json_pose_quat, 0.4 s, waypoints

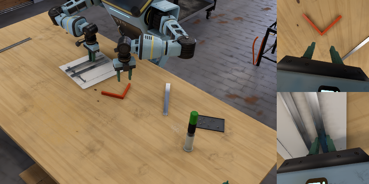R 350 -69 791, 0 -1 -100, -12 -99 1, 24. L 457 330 911, 0 0 -100, -86 50 0, 50. Base. Camera 1495 1372 2036, -57 -52 -64, -69 73 3
{"right": {"position": [0.350, -0.069, 0.791], "rotation": [0.004, 0.998, -0.058, -0.002], "gripper": 0.024}, "left": {"position": [0.457, 0.330, 0.911], "rotation": [0.003, 0.498, -0.867, 0.000], "gripper": 0.050}, "base": [0.000, 0.000, 0.000]}

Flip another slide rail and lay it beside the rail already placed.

{"right": {"position": [0.350, -0.069, 0.787], "rotation": [0.003, 0.998, -0.058, 0.000], "gripper": 0.000}}
